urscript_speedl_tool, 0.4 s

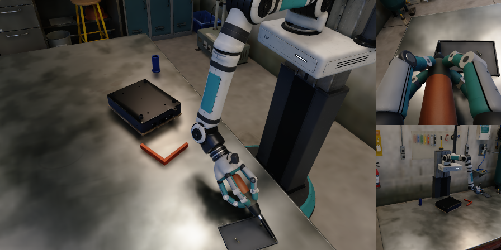R 202 715 492, 53 43 -73, -56 83 9, 30, tips 0 -22 146, 22 -6 146, 14 20 146, -13 20 147, -22 -6 146. Base. Camera 773, 2 65 76, 100 -2 0

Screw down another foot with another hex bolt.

speedl(in_tool([0.004, 0.001, 0.000, 0.01, -0.02, 0.64]), a=5)
rq_move(230)
set_thumb([0.000, 0.000, 0.004])
set_index([0.000, 0.000, 0.000])
set_middle([0.000, 0.000, 0.000])
set_ring([0.000, 0.000, 0.000])
set_little([0.000, 0.000, 0.000])
set_base([0.000, 0.000, 0.000])
